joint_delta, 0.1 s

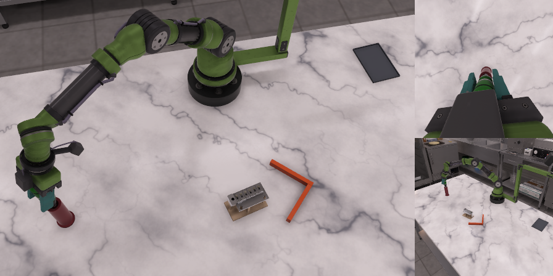R joints 50 43 -5 61 -13 65 -20, 369 -493 169, 21 -27 -94, -80 -60 0, 39. Camera 816 -187 1096, -49 10 -86, 20 98 0

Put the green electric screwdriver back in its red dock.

R501503501508504487503463
